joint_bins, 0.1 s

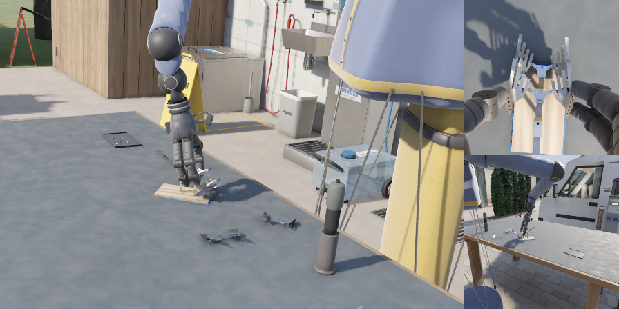R joints 82 20 -114 106 -65 2 99, 535 11 73, -29 5 -96, 24 97 -3, 76, tips 0 -54 176, 15 44 178, -15 47 178. Torso joints 838. Base. Camera 560 1547 657, -8 -94 -32, -100 5 8

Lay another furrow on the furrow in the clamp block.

128 128 128 127 128 130 127 103 128 128 128 128 128 128 128 128 128 128 128 128 128
